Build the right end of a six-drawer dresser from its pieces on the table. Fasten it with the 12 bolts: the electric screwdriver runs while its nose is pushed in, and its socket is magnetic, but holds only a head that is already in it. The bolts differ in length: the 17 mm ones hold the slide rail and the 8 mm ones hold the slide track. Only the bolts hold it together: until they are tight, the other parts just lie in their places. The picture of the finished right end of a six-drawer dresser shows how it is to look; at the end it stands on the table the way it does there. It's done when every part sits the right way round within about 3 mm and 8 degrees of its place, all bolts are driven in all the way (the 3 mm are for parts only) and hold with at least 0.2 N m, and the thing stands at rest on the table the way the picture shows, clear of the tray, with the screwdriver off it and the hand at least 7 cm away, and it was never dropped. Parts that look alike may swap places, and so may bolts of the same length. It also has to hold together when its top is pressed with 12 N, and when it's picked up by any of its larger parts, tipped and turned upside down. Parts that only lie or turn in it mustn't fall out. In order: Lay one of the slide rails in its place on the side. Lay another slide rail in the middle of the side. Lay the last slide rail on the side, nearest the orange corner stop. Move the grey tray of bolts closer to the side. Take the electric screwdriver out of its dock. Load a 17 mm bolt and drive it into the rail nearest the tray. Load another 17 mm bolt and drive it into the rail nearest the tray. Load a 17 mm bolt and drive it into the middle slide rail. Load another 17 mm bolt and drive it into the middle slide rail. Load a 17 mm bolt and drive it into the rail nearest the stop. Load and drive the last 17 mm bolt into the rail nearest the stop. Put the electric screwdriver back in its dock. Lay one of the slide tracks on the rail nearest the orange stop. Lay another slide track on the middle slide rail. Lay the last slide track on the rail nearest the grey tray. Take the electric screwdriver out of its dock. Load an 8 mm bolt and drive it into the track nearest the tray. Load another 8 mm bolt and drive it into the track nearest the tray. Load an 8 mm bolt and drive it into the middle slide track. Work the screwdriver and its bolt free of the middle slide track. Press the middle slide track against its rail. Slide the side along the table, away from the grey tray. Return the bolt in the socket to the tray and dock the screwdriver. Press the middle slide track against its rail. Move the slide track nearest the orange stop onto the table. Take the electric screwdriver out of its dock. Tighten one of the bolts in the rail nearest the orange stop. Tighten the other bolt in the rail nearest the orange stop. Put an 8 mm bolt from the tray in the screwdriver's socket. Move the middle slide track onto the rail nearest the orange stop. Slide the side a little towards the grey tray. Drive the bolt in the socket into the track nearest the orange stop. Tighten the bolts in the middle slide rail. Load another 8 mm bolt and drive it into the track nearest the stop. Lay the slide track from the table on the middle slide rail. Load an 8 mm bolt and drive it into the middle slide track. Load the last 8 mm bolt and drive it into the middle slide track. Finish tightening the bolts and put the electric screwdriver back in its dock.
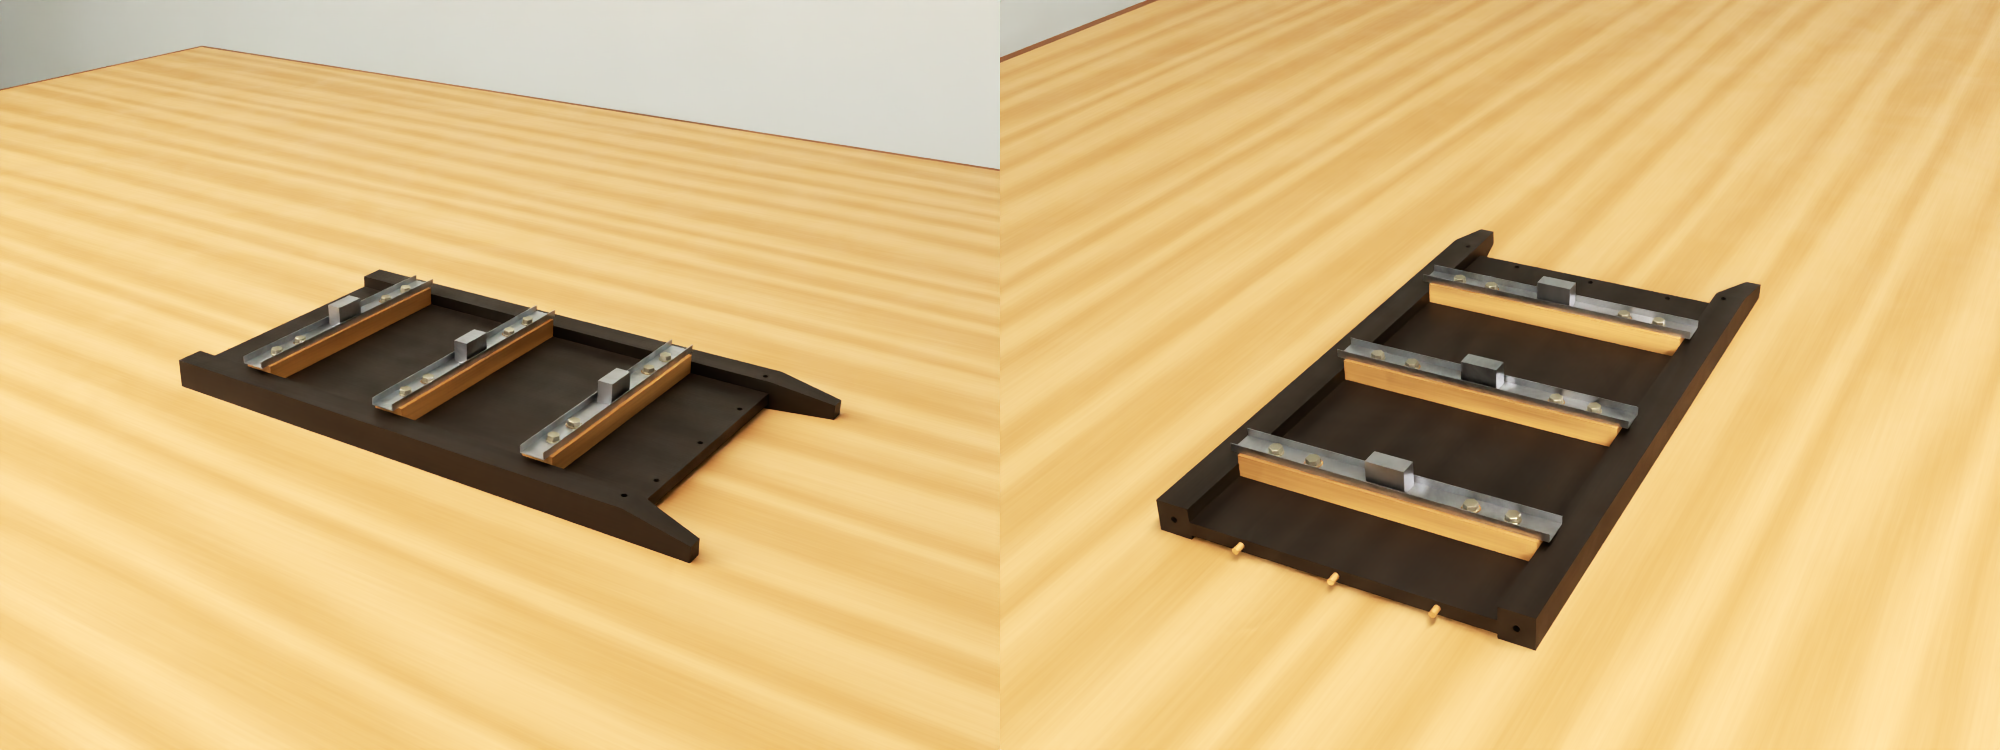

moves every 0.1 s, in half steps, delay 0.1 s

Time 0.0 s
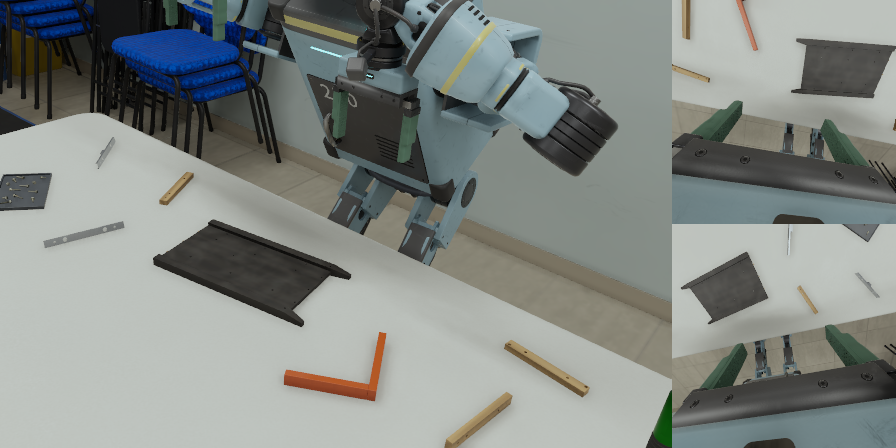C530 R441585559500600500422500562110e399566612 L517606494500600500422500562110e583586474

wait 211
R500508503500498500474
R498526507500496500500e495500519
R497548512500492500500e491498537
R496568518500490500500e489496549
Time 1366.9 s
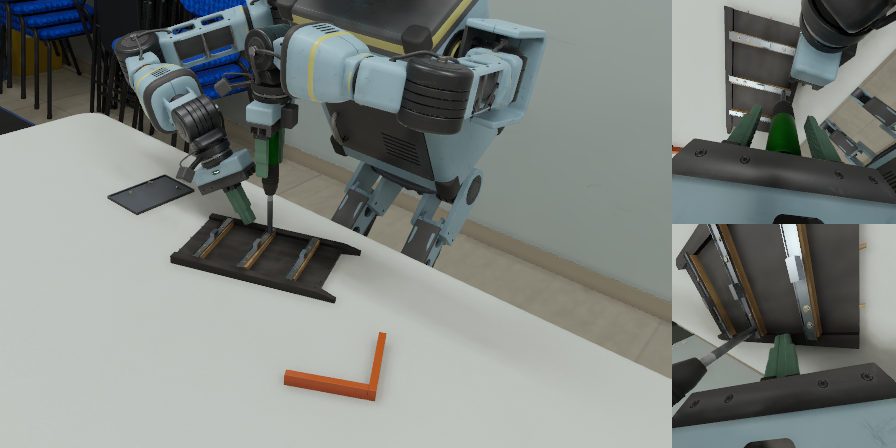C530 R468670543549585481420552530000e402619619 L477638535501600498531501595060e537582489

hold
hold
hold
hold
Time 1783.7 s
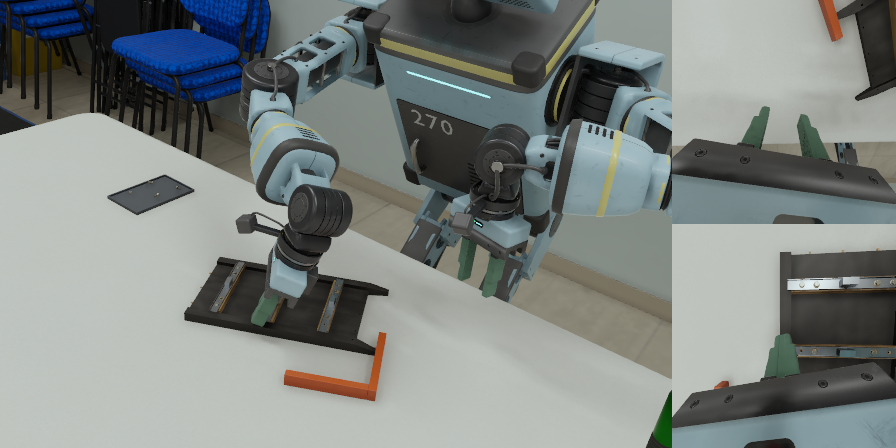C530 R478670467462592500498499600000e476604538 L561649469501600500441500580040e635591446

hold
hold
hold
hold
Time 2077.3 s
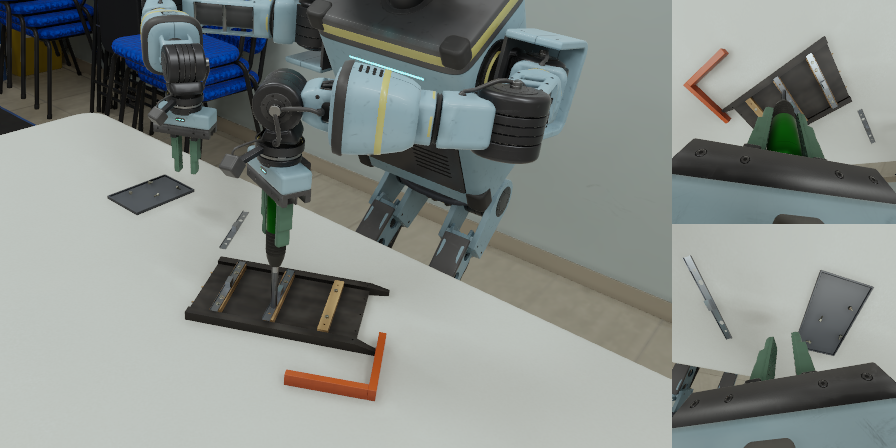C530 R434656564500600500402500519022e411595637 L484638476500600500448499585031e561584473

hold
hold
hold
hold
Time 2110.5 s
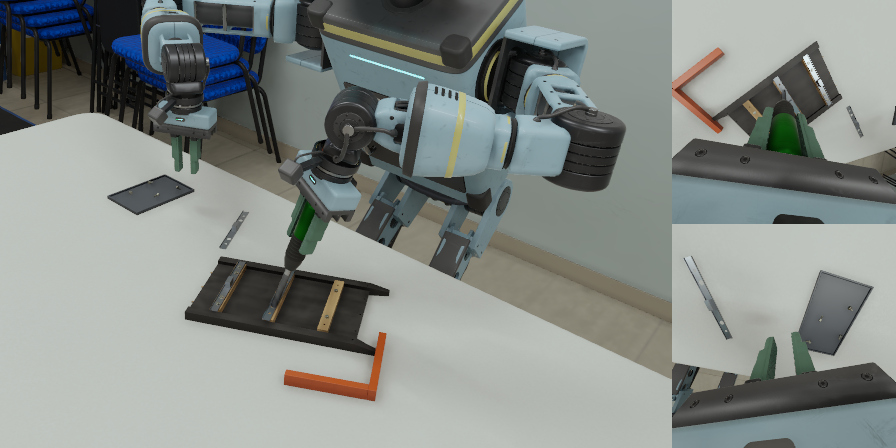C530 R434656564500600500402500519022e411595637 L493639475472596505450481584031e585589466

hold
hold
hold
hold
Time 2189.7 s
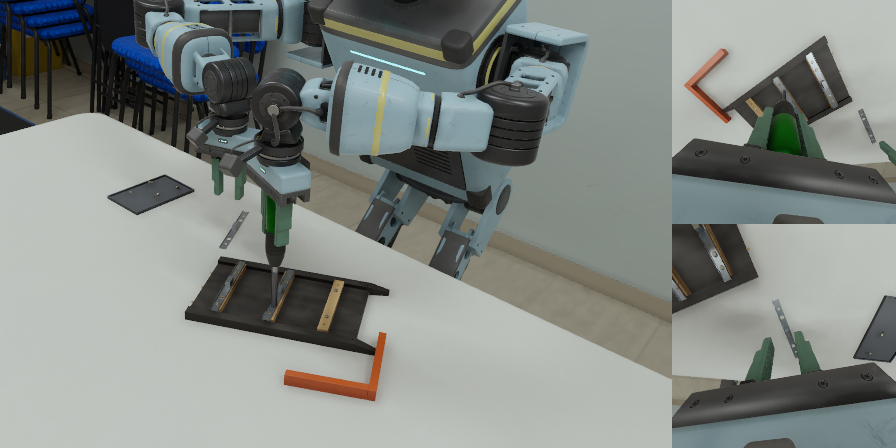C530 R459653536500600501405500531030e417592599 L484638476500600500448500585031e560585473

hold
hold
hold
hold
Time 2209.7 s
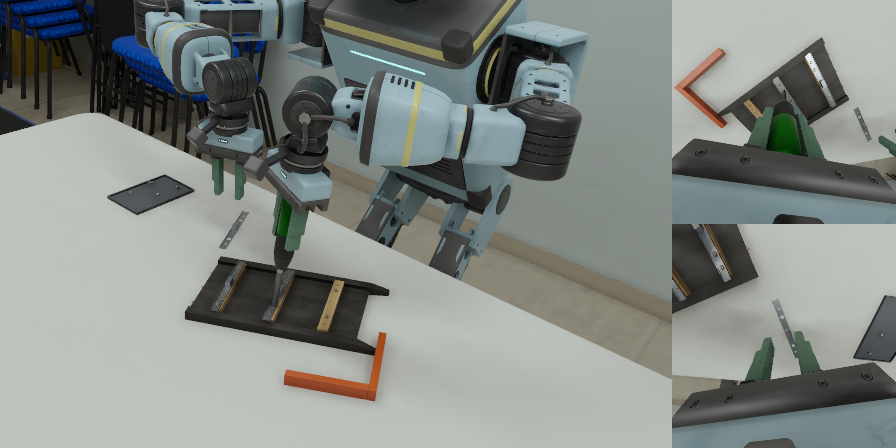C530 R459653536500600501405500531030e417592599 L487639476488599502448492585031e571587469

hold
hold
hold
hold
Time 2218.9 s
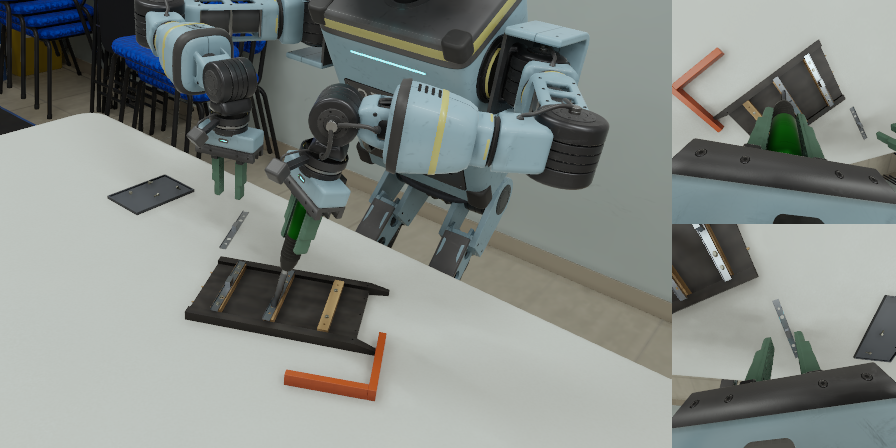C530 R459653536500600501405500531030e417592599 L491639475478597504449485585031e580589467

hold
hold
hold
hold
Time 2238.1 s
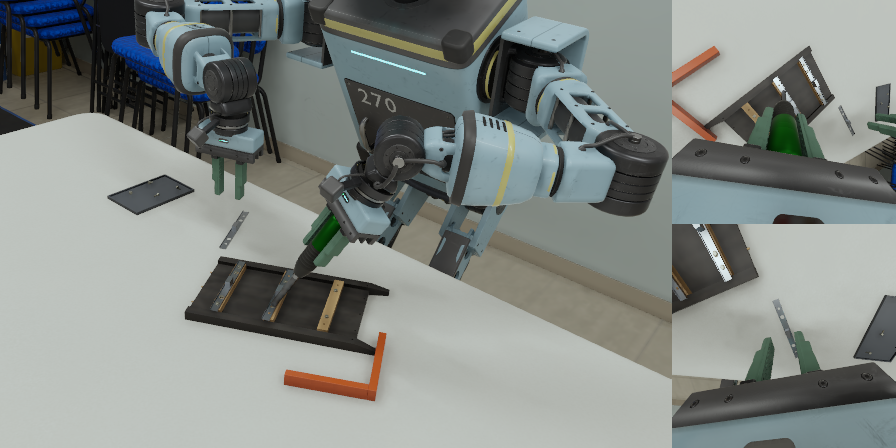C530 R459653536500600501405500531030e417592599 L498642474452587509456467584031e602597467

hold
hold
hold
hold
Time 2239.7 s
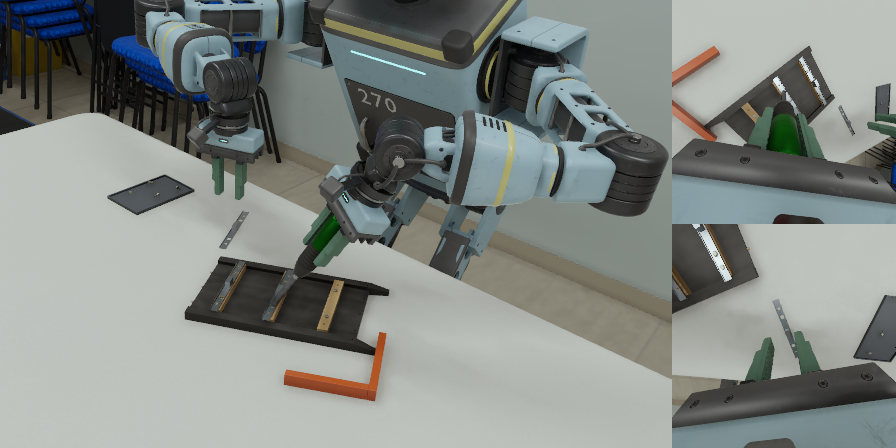C530 R459653536500600501405500531030e417592599 L498642474452587509456467584031e602597467

hold
hold
hold
hold
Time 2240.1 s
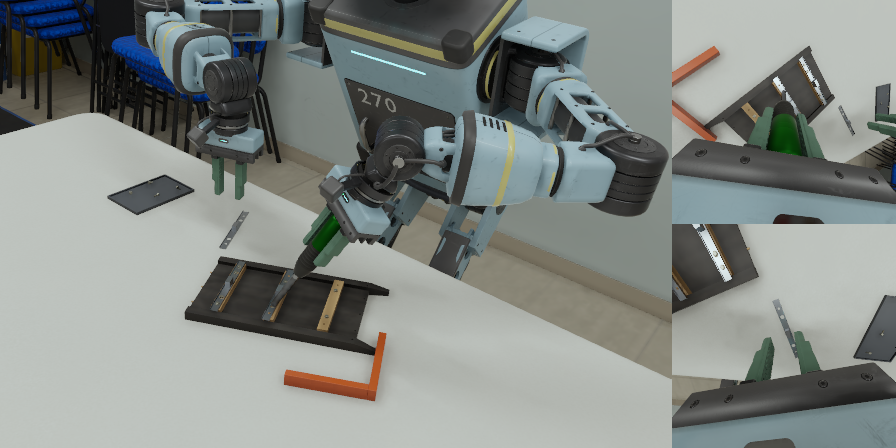C530 R459653536500600501405500531030e417592599 L498642474452587509456467583031e602597467

hold
hold
hold
hold
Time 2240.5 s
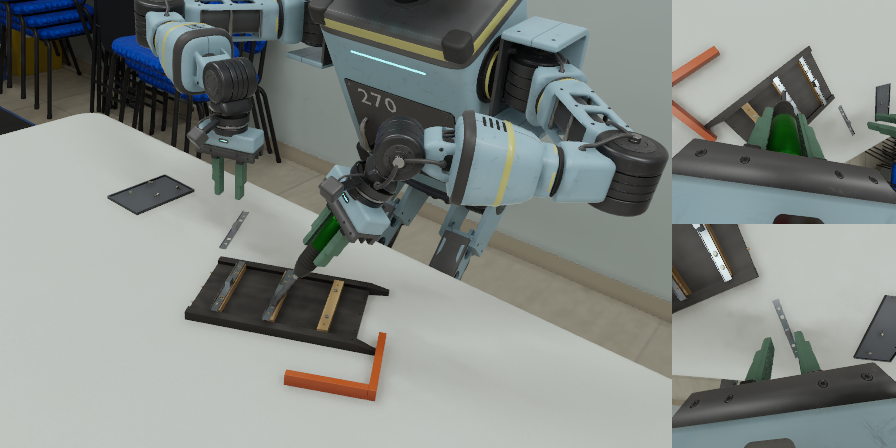C530 R459653536500600501405500531030e417592599 L498642474452587509456467583031e602597467

hold
hold
hold
hold
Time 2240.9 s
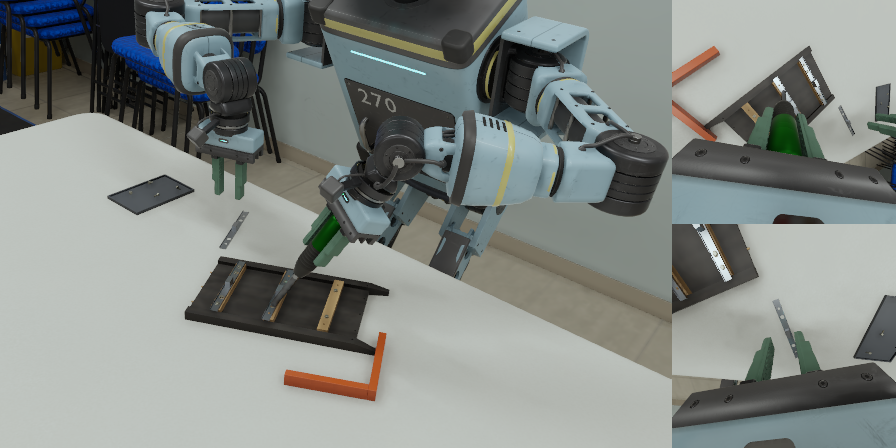C530 R459653536500600501405500531030e417592599 L498642474452587509456467583031e602597467

hold
hold
hold
hold
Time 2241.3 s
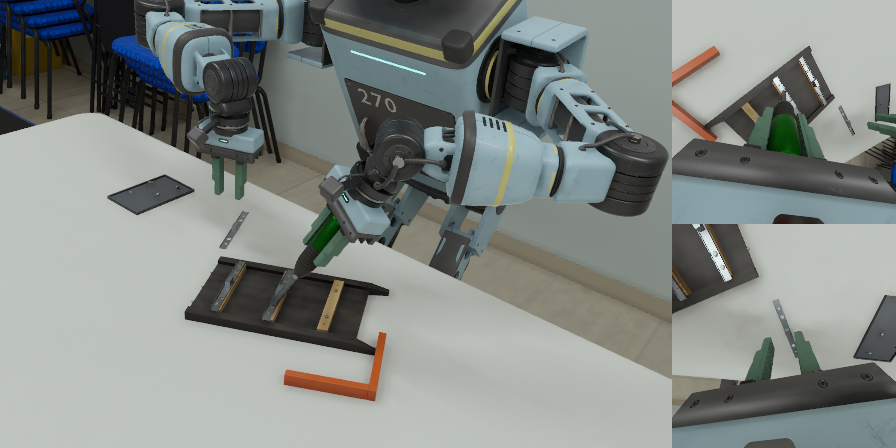C530 R459653536500600501405500531030e417592599 L498642474452587509456467583031e602597467

hold
hold
hold
hold
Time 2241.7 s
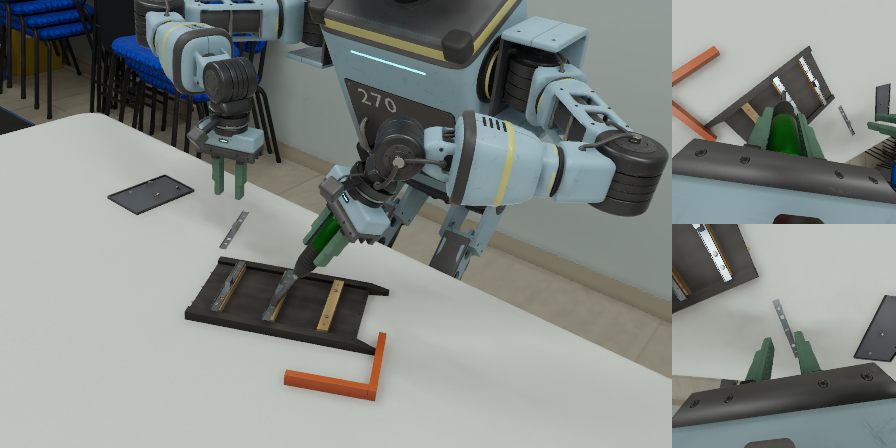C530 R459653536500600501405500531030e417592599 L498642474452587509456467584031e602597467

hold
hold
hold
hold
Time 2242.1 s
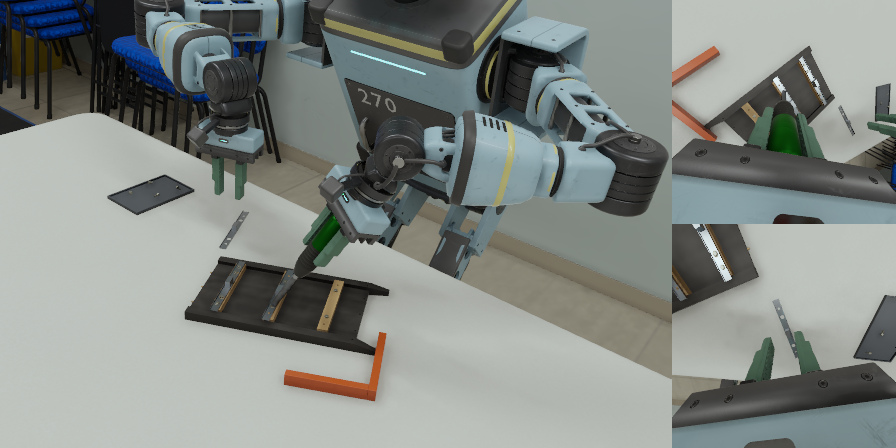C530 R459653536500600501405500531030e417592599 L498642474452587509456467583031e602597467

hold
hold
hold
hold
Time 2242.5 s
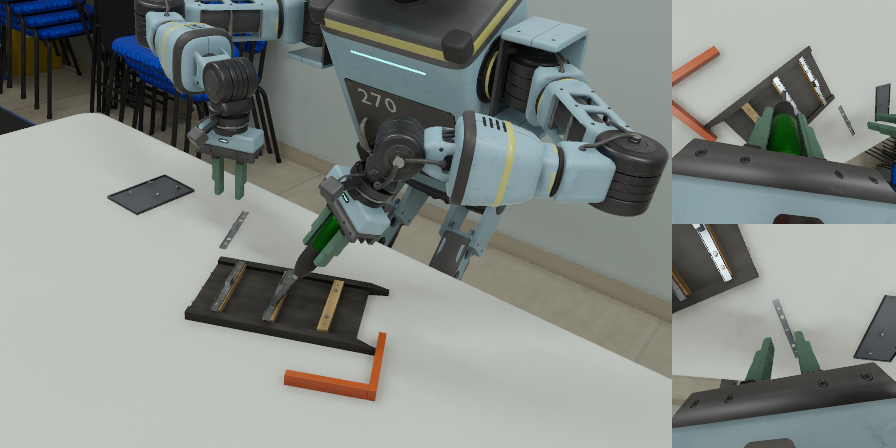C530 R459653536500600501405500531030e417592599 L498642474452587509456467583031e602597467

hold
L498510501
L501504502
L501502502
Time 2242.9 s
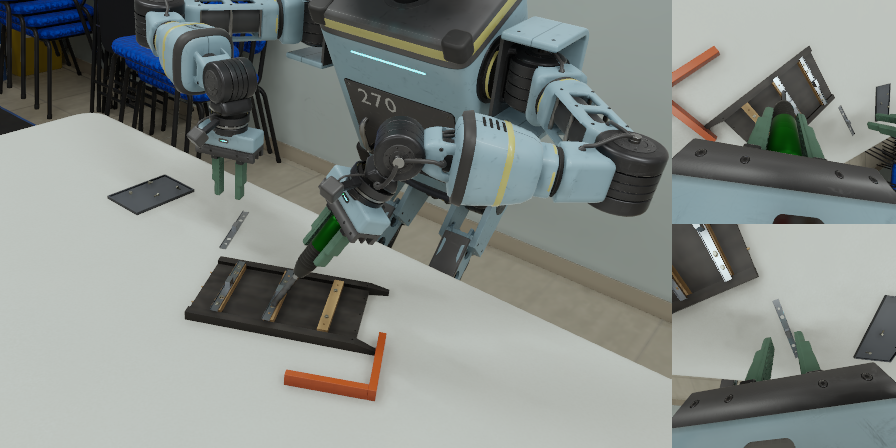C530 R459653536500600501405500531030e417592599 L498642474452587509456467584031e602597467

hold
hold
hold
hold
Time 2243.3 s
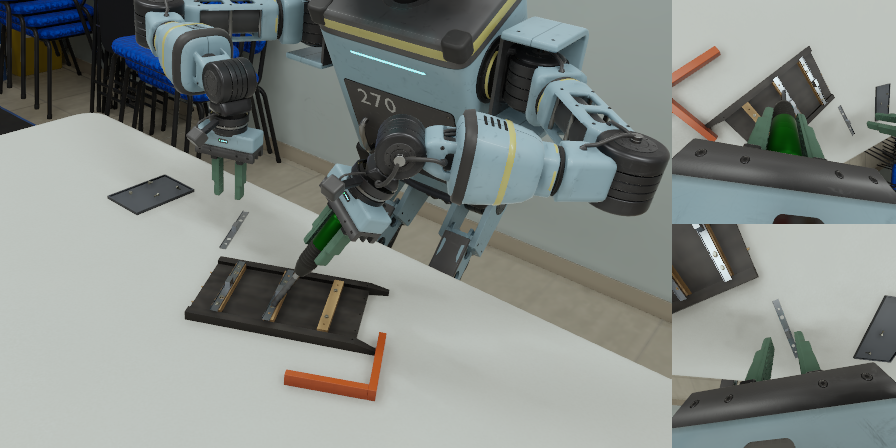C530 R459653536500600501405500531030e417592599 L499642474452587509456467584031e602597467

hold
hold
hold
hold
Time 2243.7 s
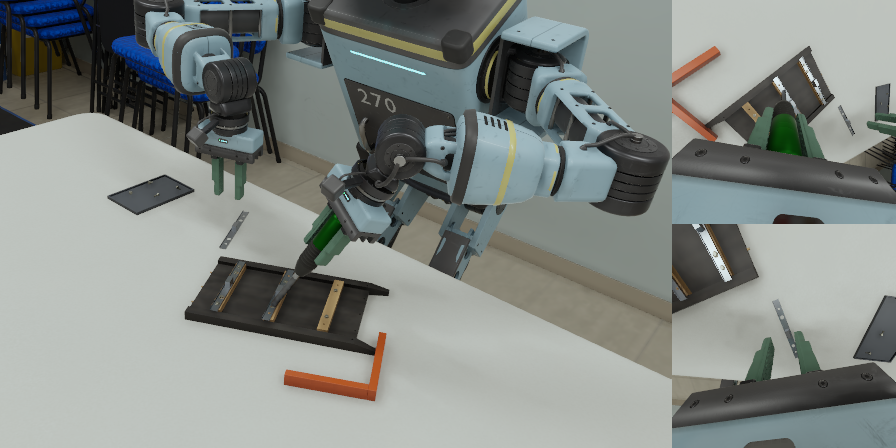C530 R459653536500600501405500531030e417592599 L499642474452587509456467584031e602597467

hold
hold
hold
hold
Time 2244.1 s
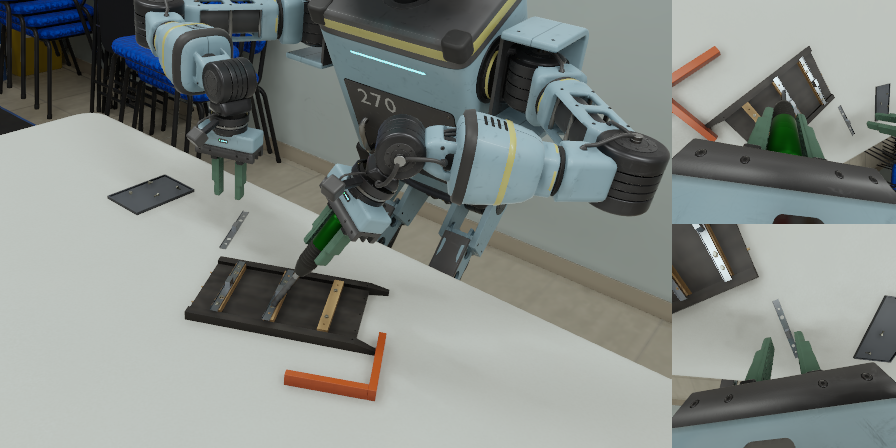C530 R459653536500600501405500531030e417592599 L499642474452587509456467584031e602597467

hold
hold
hold
hold
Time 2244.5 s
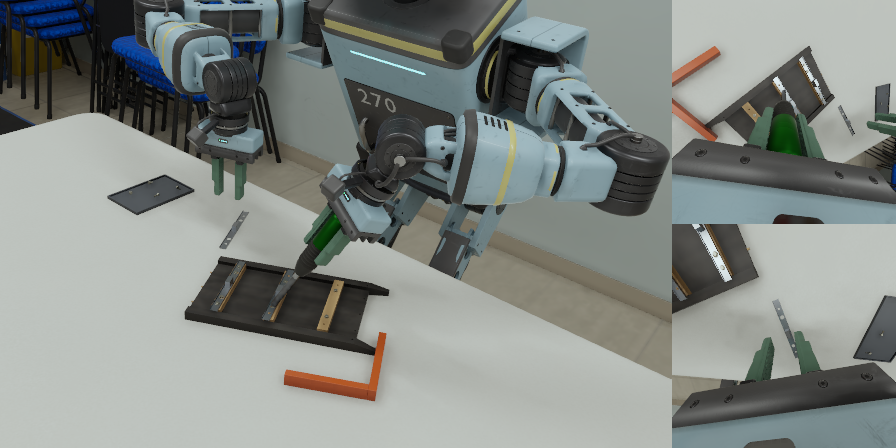C530 R459653536500600501405500531030e417592599 L499642474452587509456467584031e602597467

hold
hold
hold
hold
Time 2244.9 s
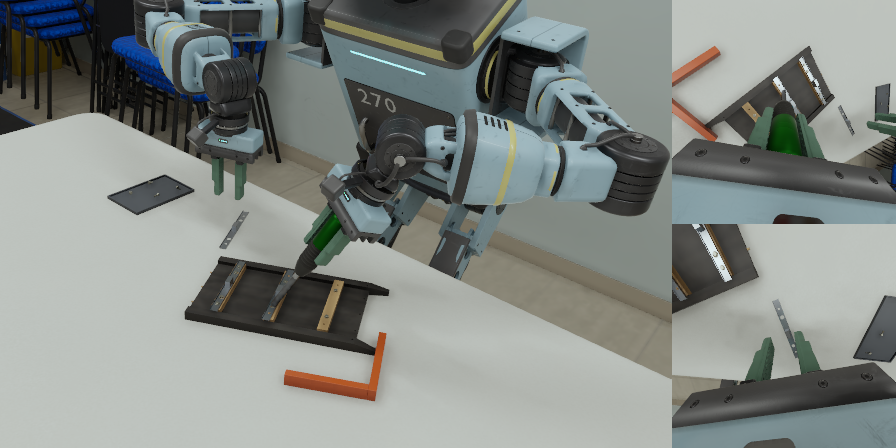C530 R459653536500600501405500531030e417592599 L499642474452587509456467584031e602597467

hold
hold
hold
hold
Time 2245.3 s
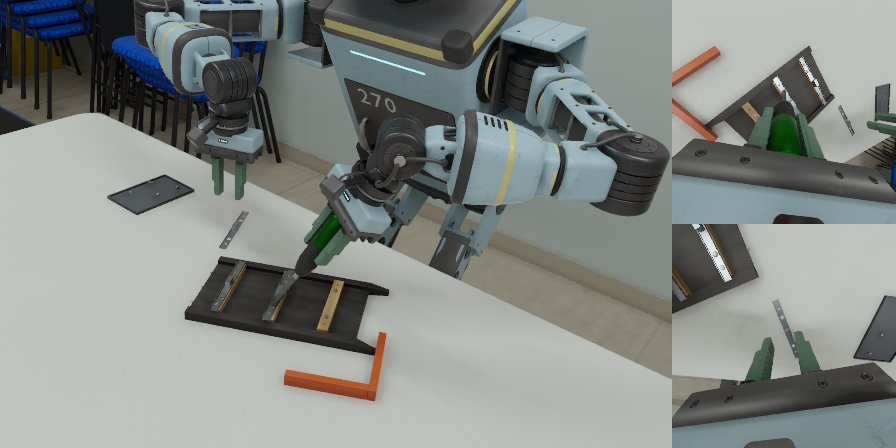C530 R459653536500600501405500531030e417592599 L499642474452587509456467584031e602597467

L500504500
L503500500
L503498500
L503498500
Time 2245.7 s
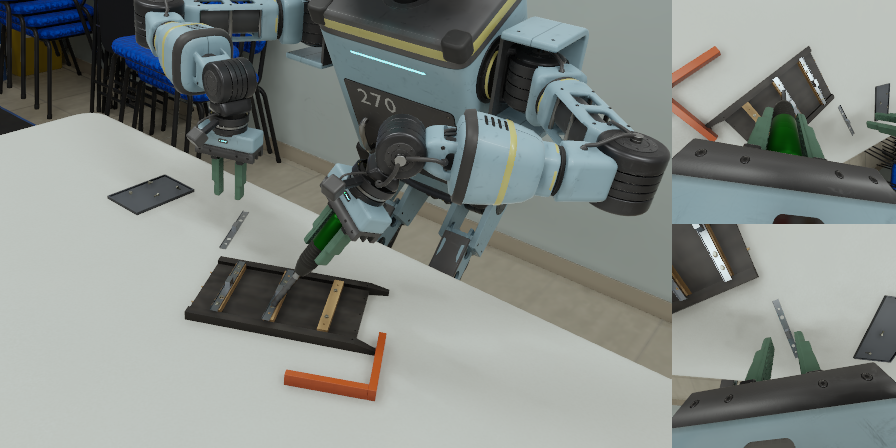C530 R459653536500600501405500531030e417592599 L499641473452587509456467584031e602597467

L504494499
L507490499
L509488498
L508480497
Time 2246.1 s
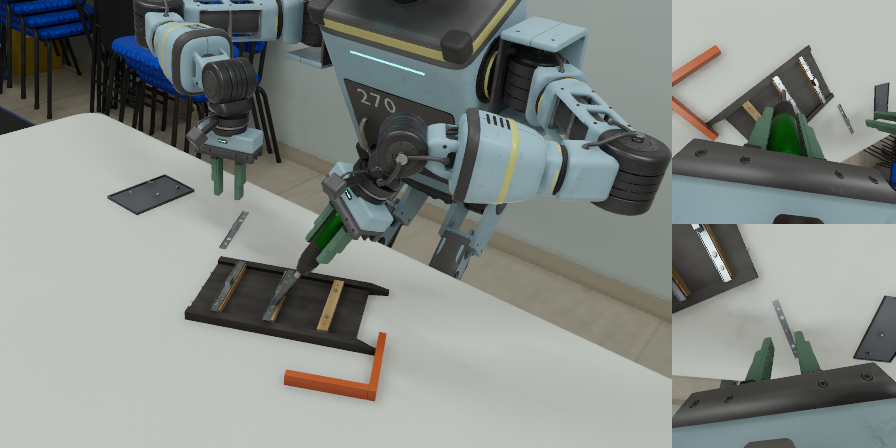C530 R459653535500600501405500531030e417592599 L500641474453588510456467583031e603596467

L504478499499502498500e502482499
L494480512498500491500
L482484529496500482500
L472480539496500475500
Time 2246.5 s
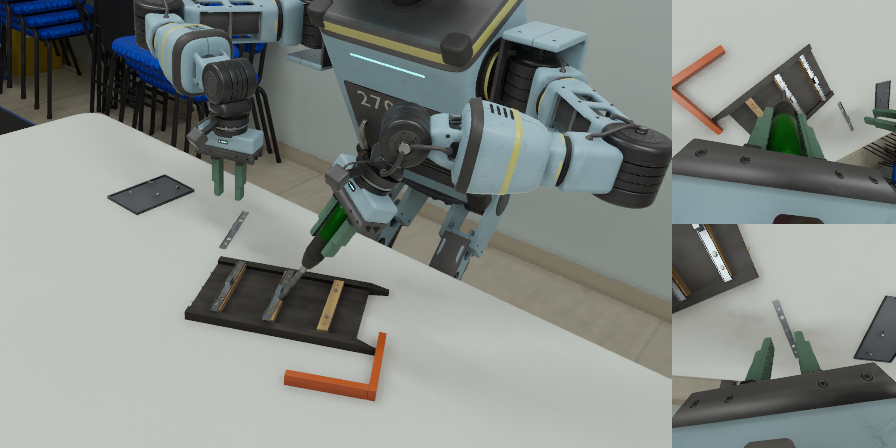C530 R459653536500600501405500531030e416593599 L501637474456589509455469584031e602593467

L471480543495500471500
L467480546494500469500
L467480546492500471500
L467478546492500471500
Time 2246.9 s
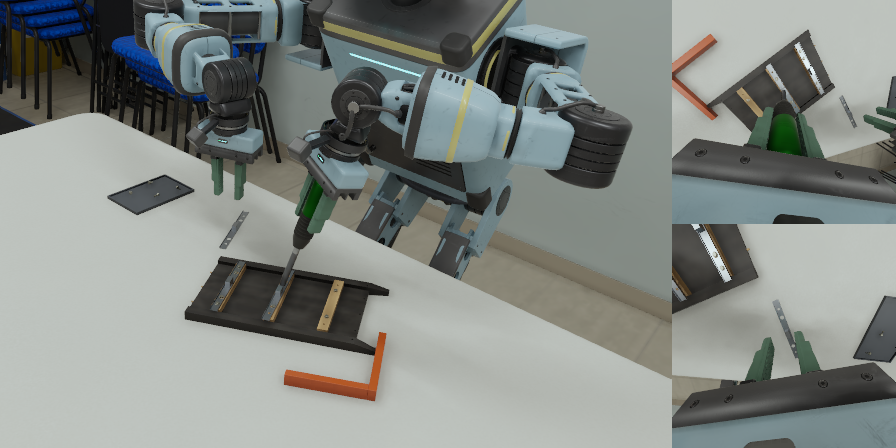C530 R459653535500600501405500531030e416593599 L494633483475597505450482585031e584587467

L468478543495500471500
L473480537496500475500
L481484528496500482500e443474525
L491492515498500491500
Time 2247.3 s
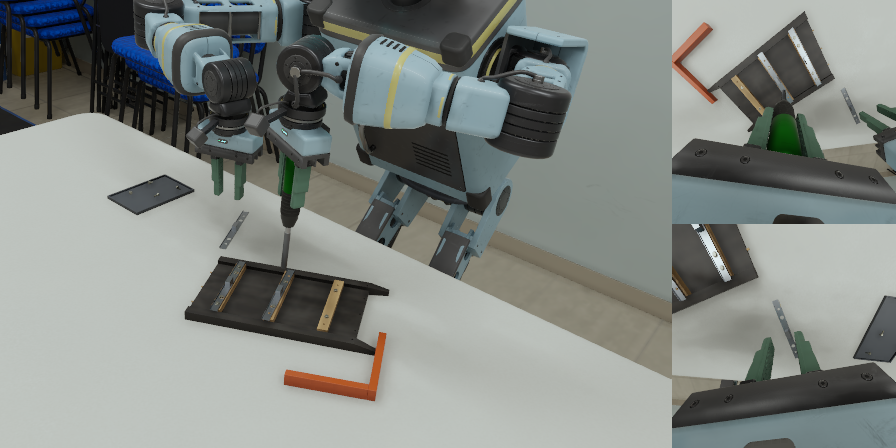C530 R458653536500600501405500531030e416593599 L488629492496600501448497585031e564580472

hold
hold
L500498500
hold
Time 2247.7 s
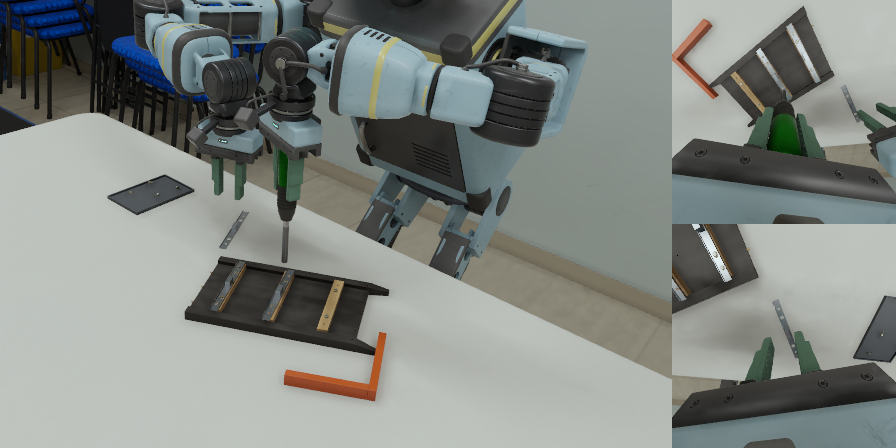C530 R459653535500600501405500531030e416593599 L487628494500600500448500585031e561578474

hold
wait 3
L500498500499500498500
hold
hold
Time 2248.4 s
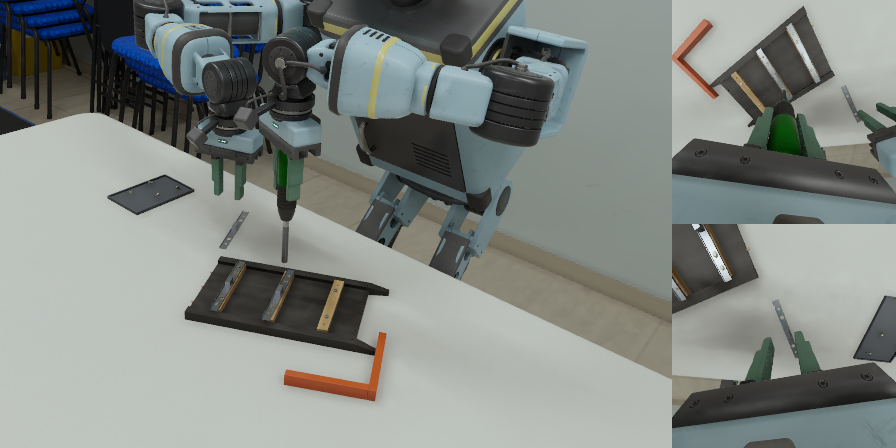C530 R459653535500600501405500531030e416593599 L486628494500600500448500585031e561578474

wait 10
L500502500
L497510500
L494518499
L496524501
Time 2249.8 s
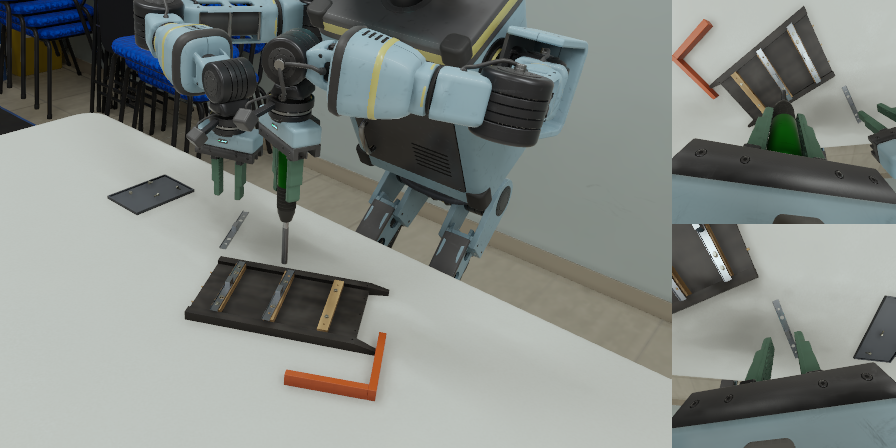C530 R459653535500600501405500531030e416593599 L486629494500600500448500585031e560579474

L498522501
L501512502
hold
hold
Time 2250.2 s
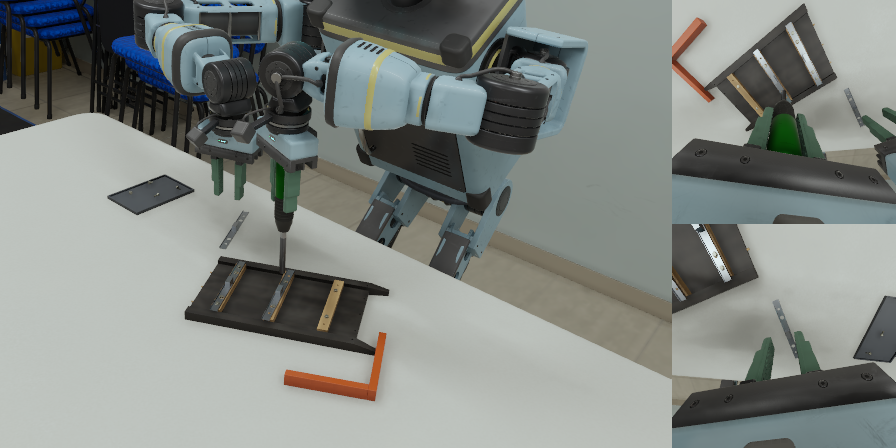C530 R459653535500600501405500531030e416593599 L486633494500600500448500585031e560581474

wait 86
L505504503
L511508507
L509510505
L504508502
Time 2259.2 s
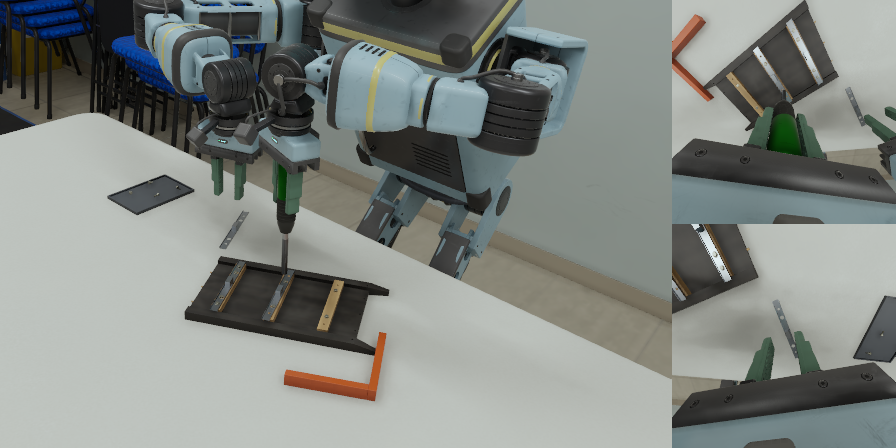C530 R459653535500600501405500531030e416593599 L487634495500600500448500585031e561582473

L500508500
L500506500
hold
hold
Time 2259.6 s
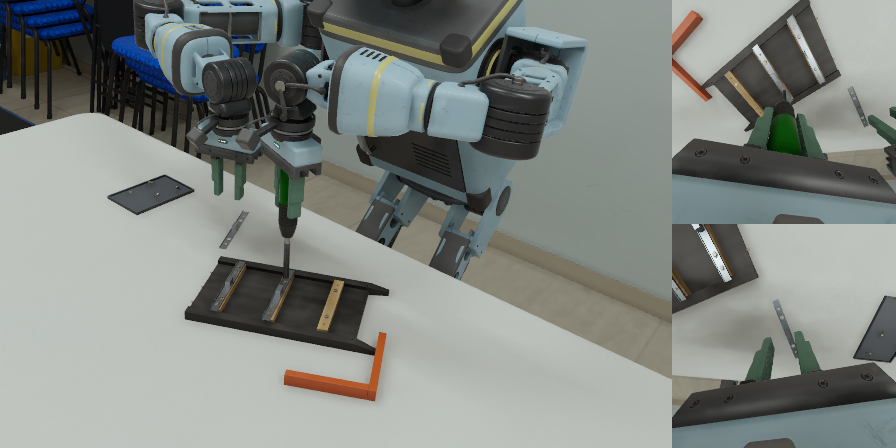C530 R459653535500600501405500531030e416593599 L487637495500600500448500585031e561583473

L500498500
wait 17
L500500500
L499500498
L499500498
L500502500
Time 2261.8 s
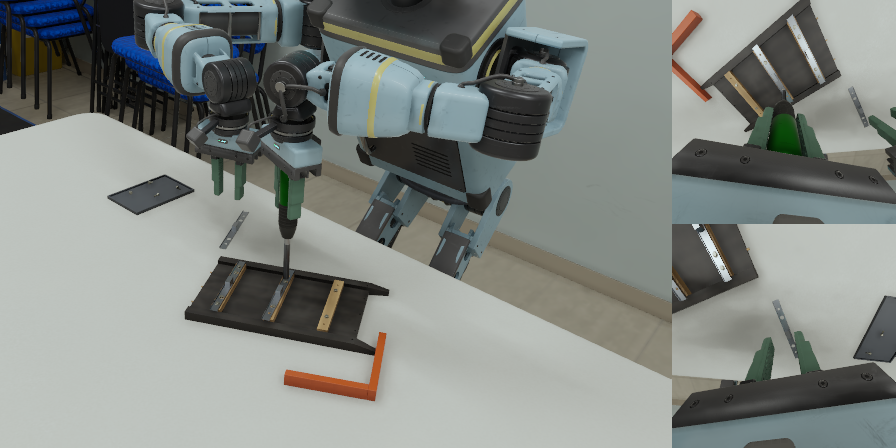C530 R459653535500600501405500531030e416593599 L487637495500600500448500585031e561583473

hold
L500502500
hold
L500500500
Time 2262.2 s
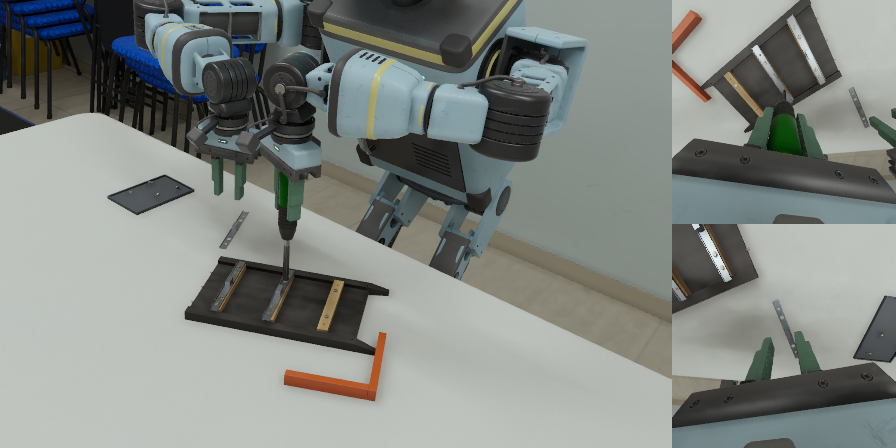C530 R459653535500600501405500531030e416593599 L487637495500600500448500585031e561583473

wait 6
L500500500
L500502500
hold
hold
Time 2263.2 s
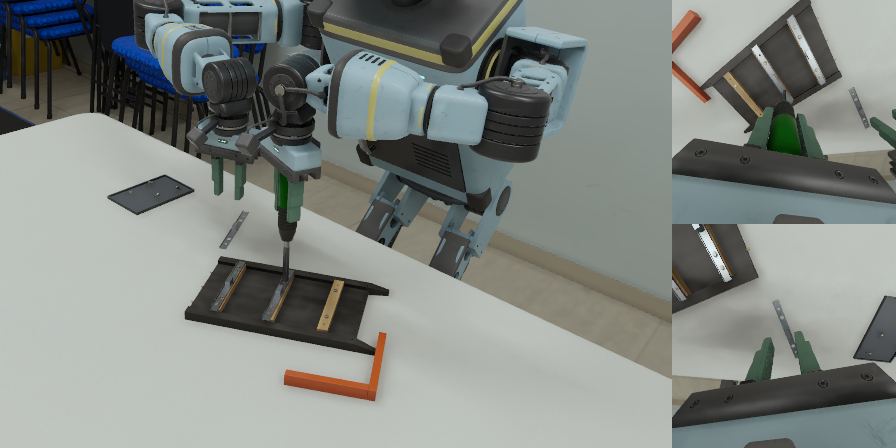C530 R459653535500600501405500531030e416593599 L487638495500600500448500585031e561584473

hold
hold
hold
hold
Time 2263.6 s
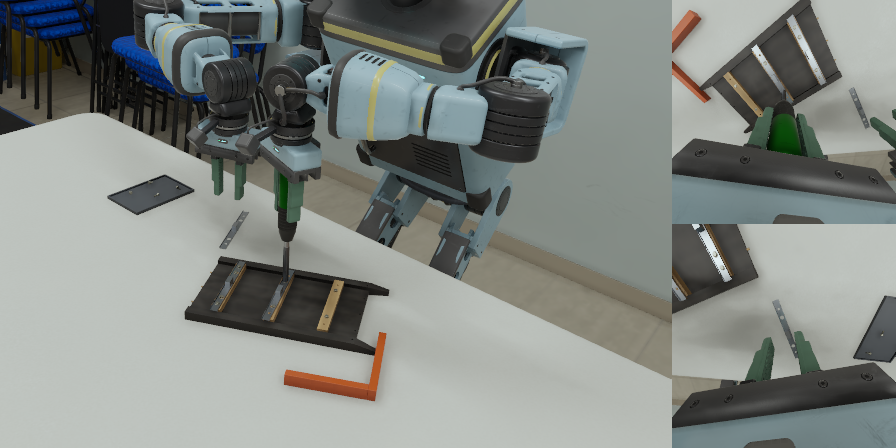C530 R459653535500600501405500531030e416593599 L487638495500600500448500585031e561584473

hold
hold
hold
hold
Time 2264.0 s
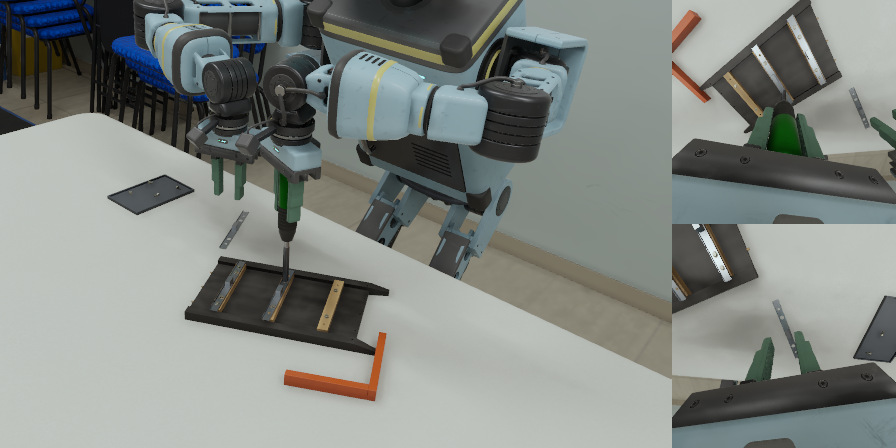C530 R459653535500600501405500531030e416593599 L487638495500600500448500585031e561584473

hold
hold
hold
hold
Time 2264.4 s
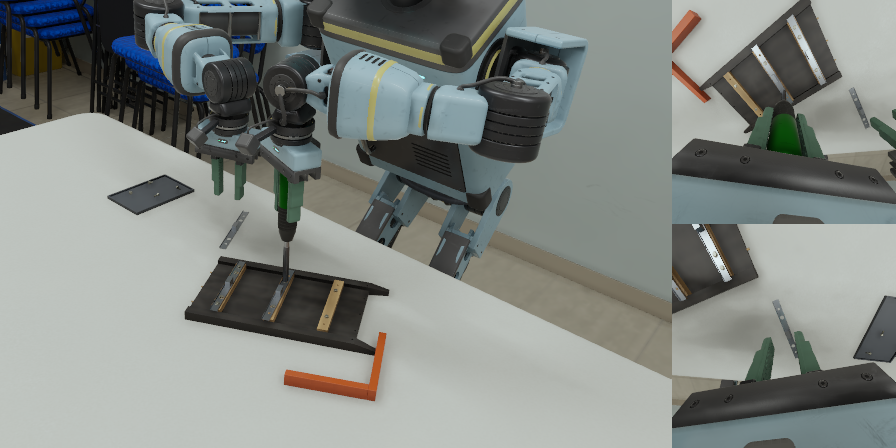C530 R459653535500600501405500531030e416593599 L487638495500600500448500585031e561584473

hold
hold
hold
hold
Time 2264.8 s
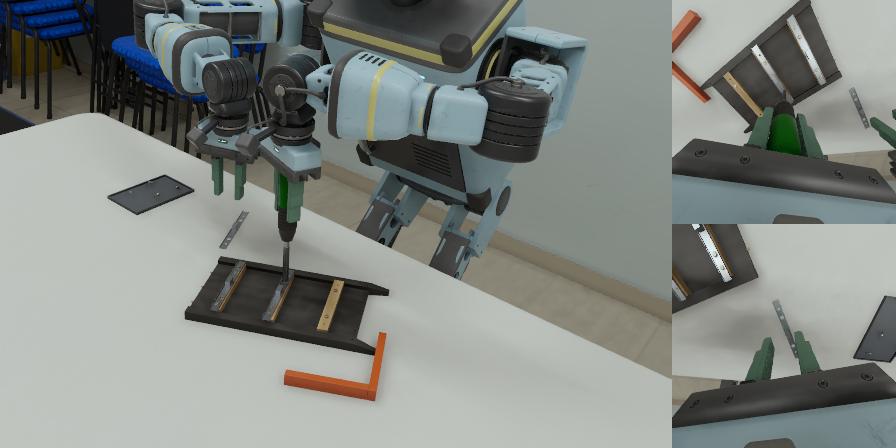C530 R459653535500600501405500531030e416593599 L487638495500600500448500585031e561584473

hold
hold
hold
hold
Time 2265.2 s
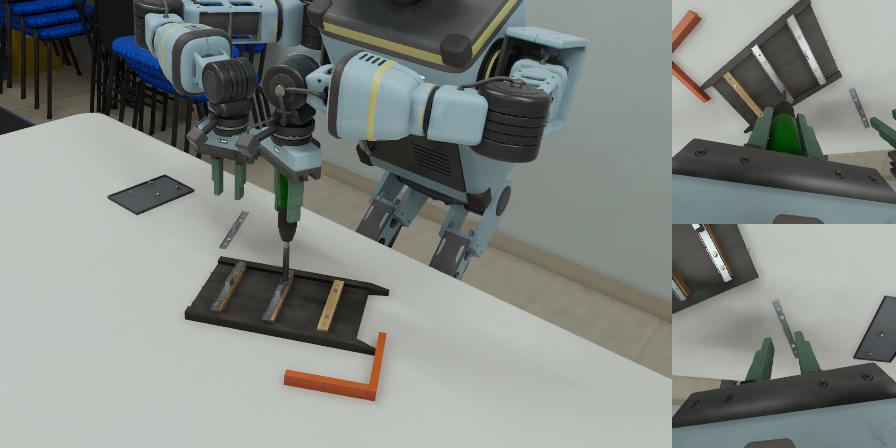C530 R459653535500600501405500531030e416593599 L487638495500600500448500585031e561584473

hold
hold
hold
hold
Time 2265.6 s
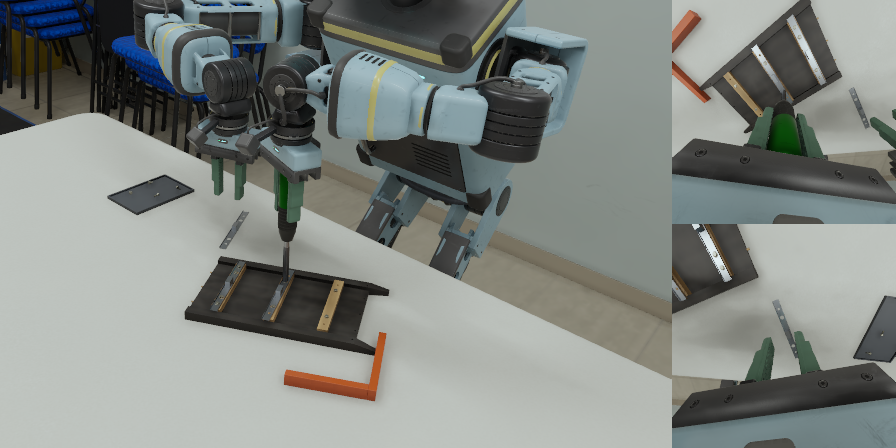C530 R459653535500600501405500531030e416593599 L487638495500600500448500585031e561584473

hold
hold
hold
hold
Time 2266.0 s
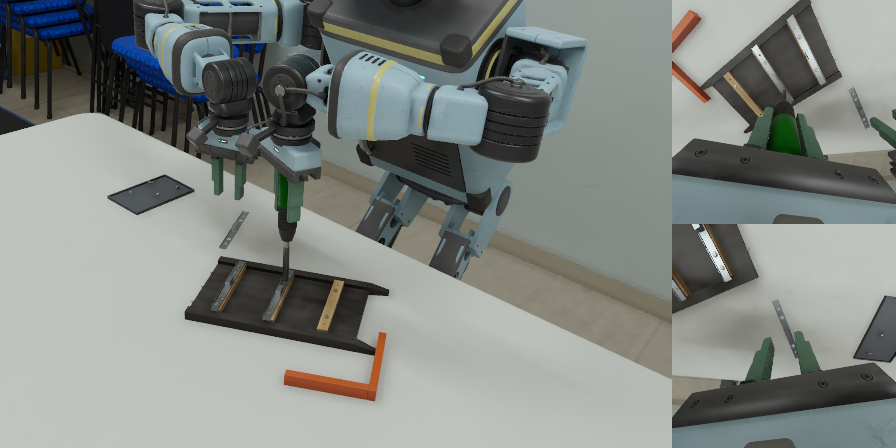C530 R459653535500600501405500531030e416593599 L487638495500600500448500585031e561584473

hold
hold
hold
hold
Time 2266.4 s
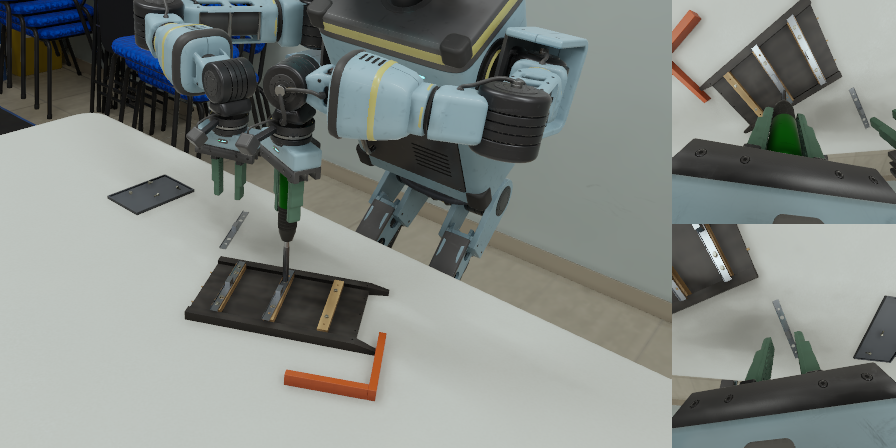C530 R459653535500600501405500531030e416593599 L487638495500600500448500585031e561584473

hold
hold
hold
hold
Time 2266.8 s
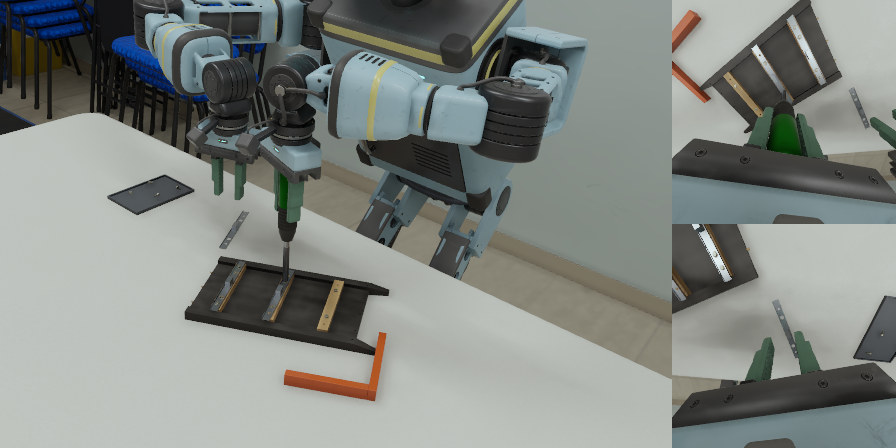C530 R459653535500600501405500531030e416593599 L487638495500600500448500585031e561584473

hold
hold
hold
hold
